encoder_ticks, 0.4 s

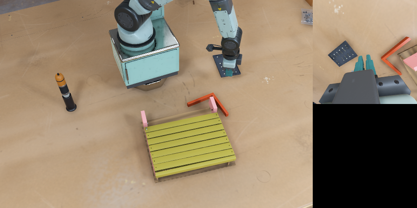R joints -40 42 15 123 -3 14 -1, 214 313 113, -10 14 -99, 82 -55 -16, 11. Camera 1105 -281 1219, -60 17 -78, 33 94 -5
1592,2522,2223,3452,2011,2203,2034,11

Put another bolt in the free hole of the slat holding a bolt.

1331,2526,2127,3495,2001,2052,2093,12
